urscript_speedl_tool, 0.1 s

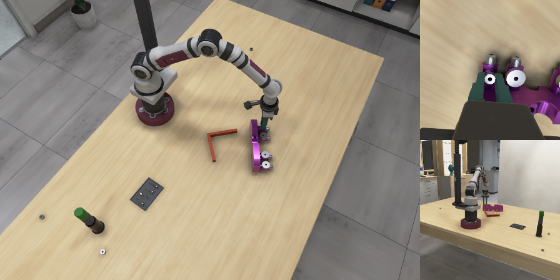R 224 1109 708, 1 100 0, -1 0 -100, 16. Camera 1158, 0 87 50, 100 0 0

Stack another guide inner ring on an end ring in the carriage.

speedl(in_tool([0.000, 0.000, 0.000, 0.00, 0.00, 0.00]), a=5)
rq_move(157)
